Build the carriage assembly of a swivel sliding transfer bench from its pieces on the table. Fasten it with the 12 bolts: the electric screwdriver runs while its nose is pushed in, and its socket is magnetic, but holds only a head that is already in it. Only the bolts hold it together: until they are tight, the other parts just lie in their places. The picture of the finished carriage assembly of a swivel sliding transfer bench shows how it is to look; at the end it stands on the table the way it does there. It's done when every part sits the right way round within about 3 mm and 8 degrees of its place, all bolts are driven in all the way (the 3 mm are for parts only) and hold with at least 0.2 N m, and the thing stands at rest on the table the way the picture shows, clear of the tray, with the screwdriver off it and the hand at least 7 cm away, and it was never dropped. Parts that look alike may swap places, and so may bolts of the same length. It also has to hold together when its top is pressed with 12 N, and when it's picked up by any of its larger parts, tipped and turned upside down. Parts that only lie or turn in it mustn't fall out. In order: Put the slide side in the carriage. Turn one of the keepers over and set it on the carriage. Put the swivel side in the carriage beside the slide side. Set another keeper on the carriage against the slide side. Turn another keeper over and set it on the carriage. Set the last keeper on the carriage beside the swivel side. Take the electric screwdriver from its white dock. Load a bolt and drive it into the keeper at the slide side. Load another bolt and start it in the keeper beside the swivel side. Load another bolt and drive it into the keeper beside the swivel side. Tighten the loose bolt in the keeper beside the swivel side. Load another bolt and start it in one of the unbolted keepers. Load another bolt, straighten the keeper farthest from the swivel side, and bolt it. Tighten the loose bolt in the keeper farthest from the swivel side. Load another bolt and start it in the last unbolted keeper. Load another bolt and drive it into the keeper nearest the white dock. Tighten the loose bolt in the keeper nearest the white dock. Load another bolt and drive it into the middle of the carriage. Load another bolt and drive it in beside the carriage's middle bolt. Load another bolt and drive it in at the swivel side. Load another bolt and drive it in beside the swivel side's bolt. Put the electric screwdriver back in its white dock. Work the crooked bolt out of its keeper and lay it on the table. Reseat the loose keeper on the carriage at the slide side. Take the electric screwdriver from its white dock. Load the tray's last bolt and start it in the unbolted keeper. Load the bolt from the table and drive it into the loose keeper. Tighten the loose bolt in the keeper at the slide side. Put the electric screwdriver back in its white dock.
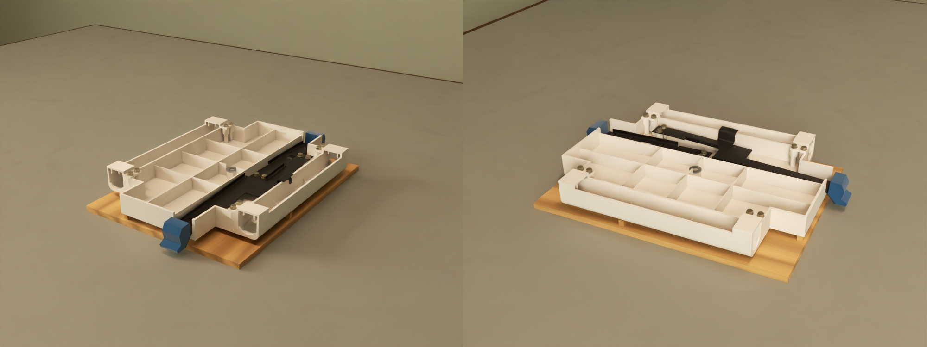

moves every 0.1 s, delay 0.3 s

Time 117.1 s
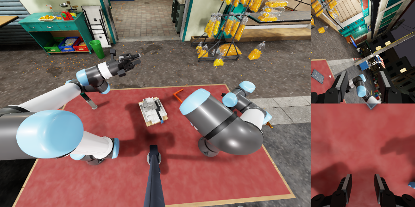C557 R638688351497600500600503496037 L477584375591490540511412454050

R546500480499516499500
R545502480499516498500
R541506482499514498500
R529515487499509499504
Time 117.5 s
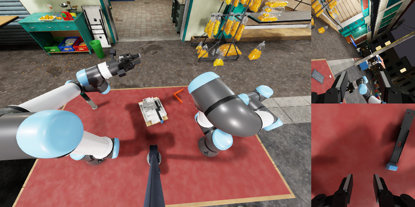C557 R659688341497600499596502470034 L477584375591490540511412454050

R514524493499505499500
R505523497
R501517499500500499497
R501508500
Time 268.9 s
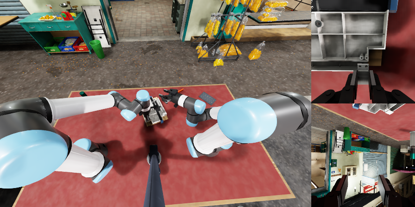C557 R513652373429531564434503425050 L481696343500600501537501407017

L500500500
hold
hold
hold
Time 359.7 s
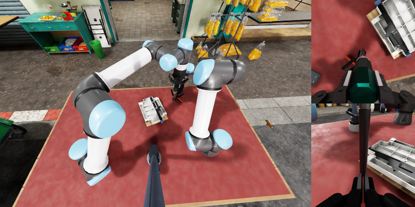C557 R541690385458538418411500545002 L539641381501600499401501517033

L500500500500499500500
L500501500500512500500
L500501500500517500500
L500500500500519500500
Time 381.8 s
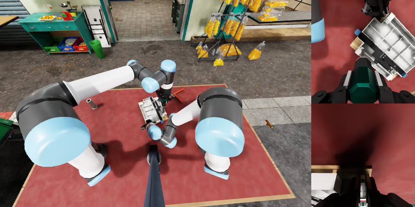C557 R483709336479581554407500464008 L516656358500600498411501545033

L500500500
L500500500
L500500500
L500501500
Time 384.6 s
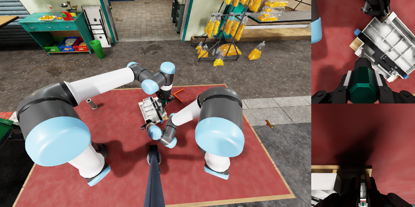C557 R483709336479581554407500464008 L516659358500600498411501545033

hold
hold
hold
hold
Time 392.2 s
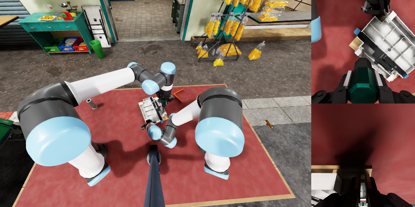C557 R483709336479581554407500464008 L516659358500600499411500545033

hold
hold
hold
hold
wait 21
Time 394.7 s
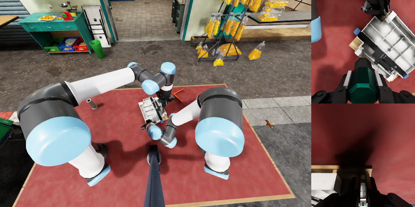C557 R483709336479581554407500464008 L516659358500600499411500545033

hold
hold
hold
hold
L500501499
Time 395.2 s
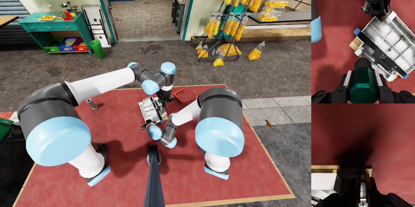C557 R483709336479581554407500464008 L516659358500600498411500545033

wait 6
L500500500
L500498500
L500495500
L500493499
L500491500
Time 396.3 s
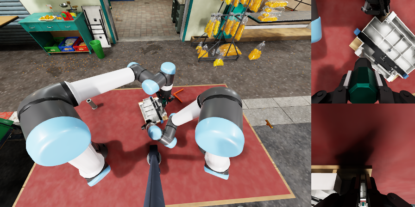C557 R483709336479581554407500464008 L516659358500600498411500545033

L500491500
hold
hold
hold
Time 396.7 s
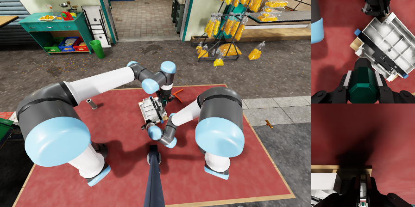C557 R483709336479581554407501464008 L516657358500600498411501545033

hold
hold
hold
hold
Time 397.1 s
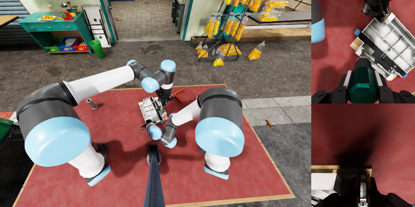C557 R483709336479581554407500464008 L516656358500600498411501545033

hold
hold
hold
hold
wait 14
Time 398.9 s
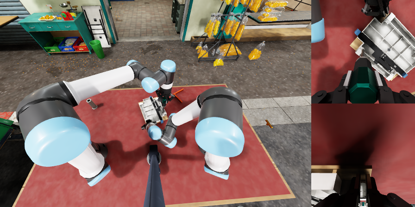C557 R483709336479581554407500464008 L516656358500600498411501545033

hold
hold
hold
hold
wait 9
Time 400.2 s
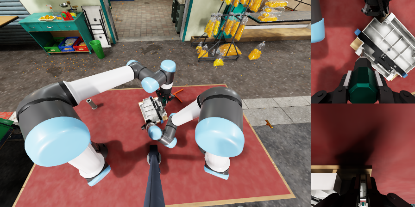C557 R483709336479581554407500464008 L516656358500600498411501545033

hold
hold
hold
hold
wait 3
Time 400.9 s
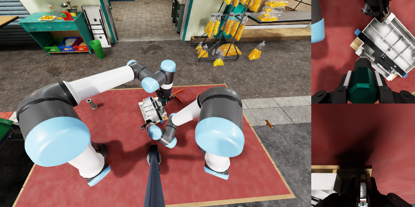C557 R483709336479581554407500464008 L516656358500600498411501545033

hold
hold
hold
hold
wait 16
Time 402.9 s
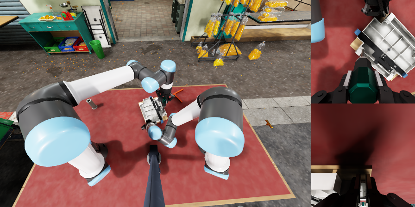C557 R483709336479581554407500464008 L516656358500600498411501545033

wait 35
L501499502
L501498504
L502498505
L502498505
hold
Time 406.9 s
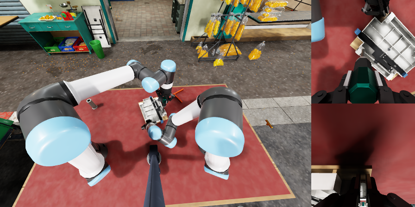C557 R483709336479581554407500464008 L516656359500600498411501545033

hold
hold
hold
hold
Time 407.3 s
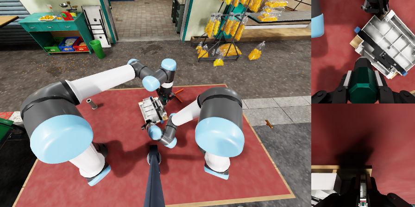C557 R483709336479581554407500464008 L517656360500600498411501545033

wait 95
L500501498
L499503496
L498503496
L498502496
L499501498
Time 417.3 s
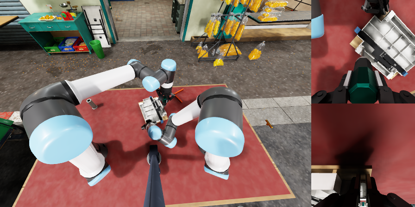C557 R483709336479581554407500464008 L516657359500600498411501545033

hold
hold
hold
hold
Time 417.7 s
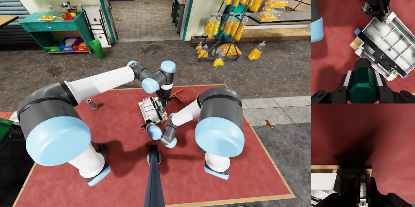C557 R483709336479581554407500464008 L516658358500600498411501545033

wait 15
L500500499
hold
hold
L499500500
hold
L500500500
hold
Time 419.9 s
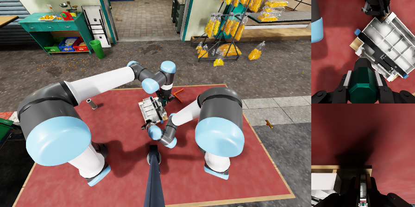C557 R483709336479581554407500464008 L516658358500600498411501545033

L500500500
L500500500
L500500500
L500500500
L500500500
L500500500
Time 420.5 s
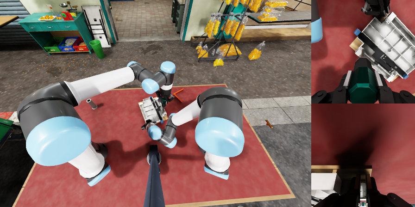C557 R483709336479581554407500464008 L516659358500600498411501545033

L500500500
hold
L500500500
hold
L500501499
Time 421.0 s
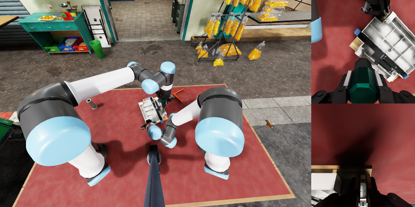C557 R483709336479581554407500464008 L516659358500600498411501545033

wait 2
L499500499
hold
L500501499
hold
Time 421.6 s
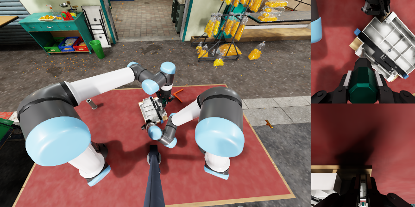C557 R483709336479581554407500464008 L516659358500600498411501545033

L500500499
hold
hold
hold
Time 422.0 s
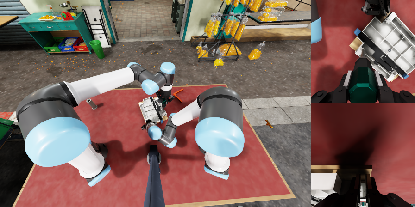C557 R483709336479581554407500464008 L516659358500600499411501545033

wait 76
L500499500
L500498500
hold
hold
hold
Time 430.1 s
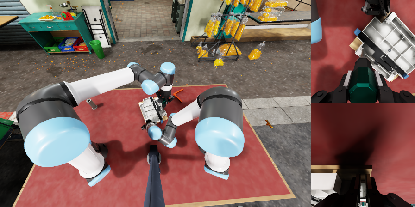C557 R483709336479581554407500464008 L516659358500600499411500545033

hold
hold
hold
hold
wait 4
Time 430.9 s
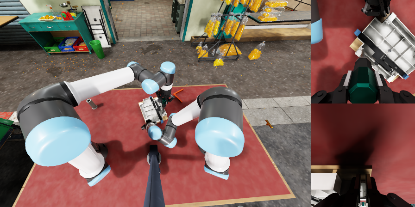C557 R483709336479581554407500464008 L516659358500600498411501545033

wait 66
L500499500
L500496500
L500494500
L501494501
L501495502
L502496504
L503498506
hold
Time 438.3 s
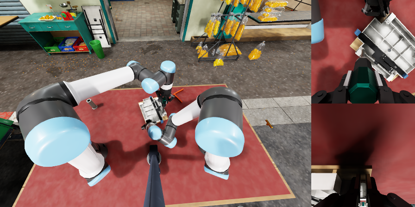C557 R483709336479581554407500464008 L516657358500600498411501545033

hold
hold
hold
hold
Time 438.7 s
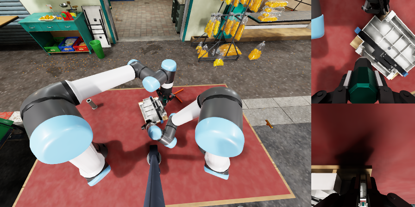C557 R483709336479581554407500464008 L517657359500600498411501545033

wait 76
L499499501
L499501502
L499502503
L499503502
L499503501
L499503501
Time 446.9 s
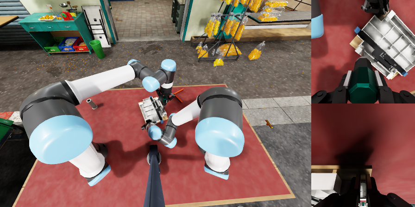C557 R483709336479581554407500464008 L516657360500600498411501545033

L499502500
L500501500
hold
hold
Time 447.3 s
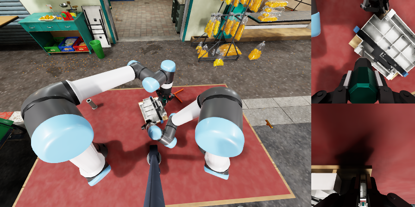C557 R483709336479581554407500464008 L516659361500600498411501545033

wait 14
L500499499
hold
L500498499
L500499499
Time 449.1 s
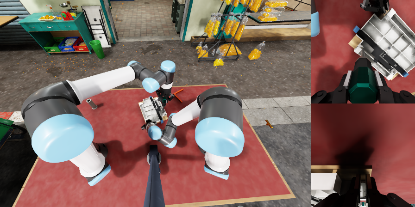C557 R483709336479581554407500464008 L516659360500600498411501545033

L500499498
hold
L500499498
L500499499499500500500
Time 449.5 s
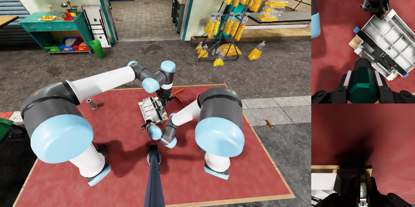C557 R483709336479581554407500464008 L516659360500600498411501545033

L500499499
hold
hold
hold
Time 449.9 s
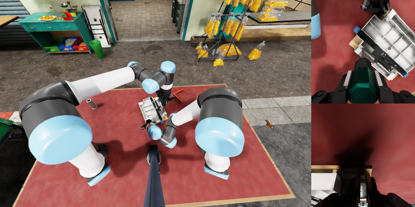C557 R483709336479581554407500464008 L516659359500600498411501545033

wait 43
L500498500
L499495501
L500495506496500501500
L502497513490500501500
L503500518487500502500
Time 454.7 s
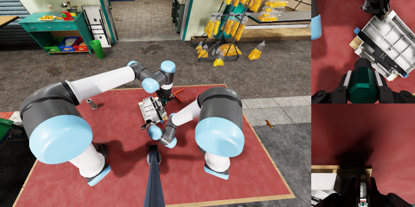C557 R483709336479581554407500464008 L516658359500600497411501545033

L503500520486500502500
L502501515490500501500
L502503508494500501500
hold
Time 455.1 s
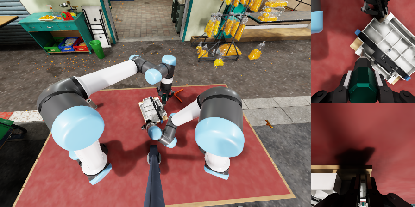C557 R483709336479581554407500464008 L517658366497598481411506544033

L500501501
hold
hold
hold
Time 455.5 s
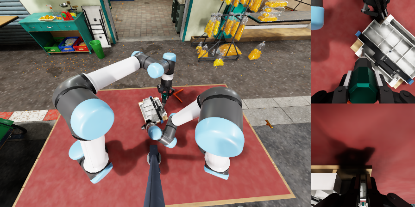C557 R483709336479581554407500464008 L517659368496597475411507544033

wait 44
L501500500
L501501499
hold
L500500500
hold
L500500500
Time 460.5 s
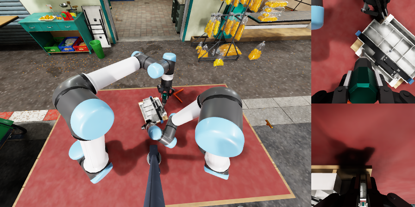C557 R483709336479581554407500464008 L518659368496597476411507544033

L500500500
L500501500
hold
hold
L500500500
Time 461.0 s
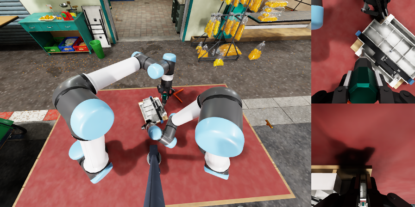C557 R483709336479581554407500464008 L518660368496597476411507544033

hold
L500501500
L500500500500496500500
L500499500501489502500
L500500500501485503500
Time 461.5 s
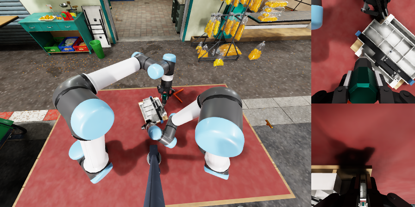C557 R483709336479581554407500464008 L518660368496597475410507544033

L500501500501484503500
L500501500501483503500
L500501500501483503500
L500501500501483503500
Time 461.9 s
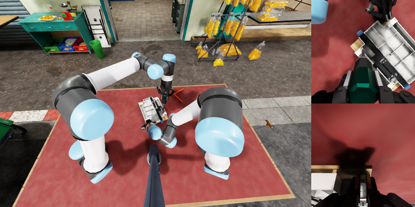C557 R483709336479581554407500464008 L517661368497597475403503525033

L500501500501483503500
L500501500501483503500
L500501500501483503500
L500501500501484503500
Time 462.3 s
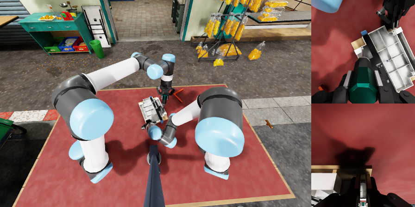C557 R483709336479581554407500464008 L517661368497597475400498503033

L500501500501484503500
L500501500501483503500
L500501500501483503500
L500501500501484503500
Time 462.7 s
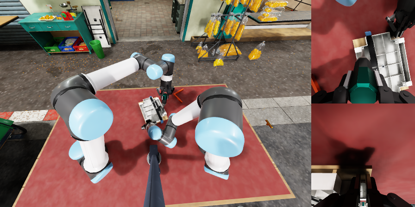C557 R483709336479581554407500464008 L517661368498597475404492475033

L500502500501483503500
L500502500501483503500
L500501500501484503500
L500501500501483503500
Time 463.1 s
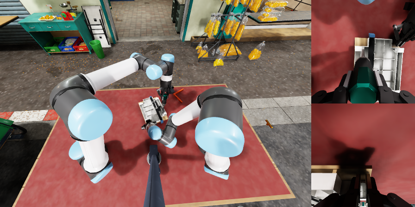C557 R483709336479581554407500464008 L517661368499597475414487451033

L500502500501483503500
L500502500501487502500
hold
hold
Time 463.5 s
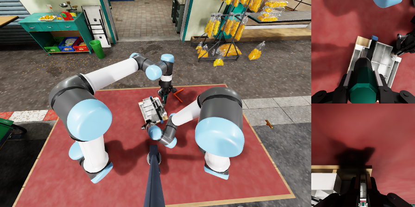C557 R483709336479581554407500464008 L517661368500597476428483433033

hold
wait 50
L501502500500496500500
L501502500501489502500
L500502499501484503500
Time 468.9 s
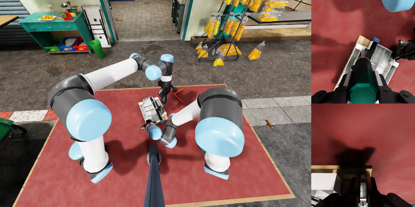C557 R483709336479581554407500464008 L517661368500597476434482427033

L500501499501484503500
L500502500501483503500
L500502500501483503500
L500502500501484503500
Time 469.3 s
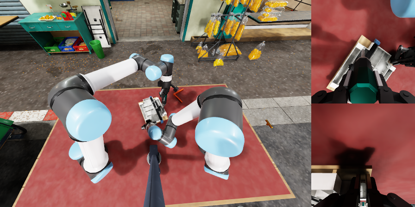C557 R483709336479581554407500464008 L517661368500597476451480415033

L500502499501484503500
L500502499501484503500
L500502499501484503500
L500502500501483503500
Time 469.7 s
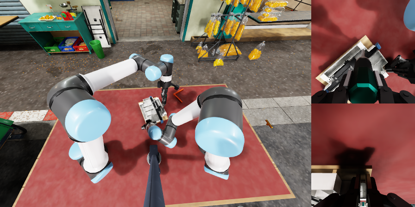C557 R483709336479581554407500464008 L517661368501597477476478406033

L500502500501483503500
L500503500501483503500
L500503499502483503500
L501502499502483503500
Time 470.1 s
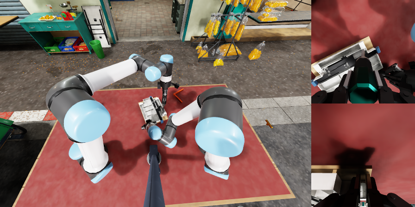C557 R483709336479581554407500464008 L517661368501598478505478403033

L501502500501483503500
L500503500501483503500
L500503500502483503500
L500502500502484503500
